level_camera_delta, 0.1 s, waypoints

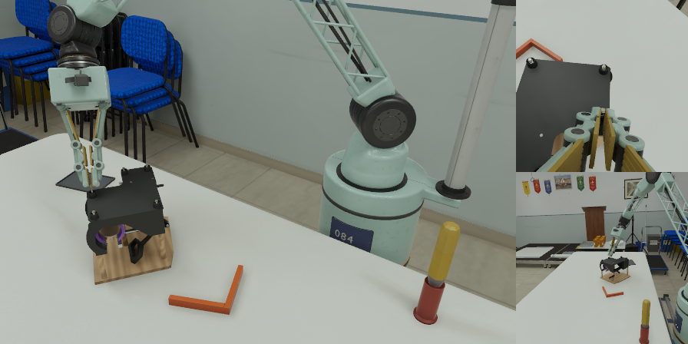R -367 496 835, 13 85 -52, -96 -2 -28, 5. Base. Camera 1461, 1 49 87, 100 -2 0

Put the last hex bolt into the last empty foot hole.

R500501500500500500495 B500500500
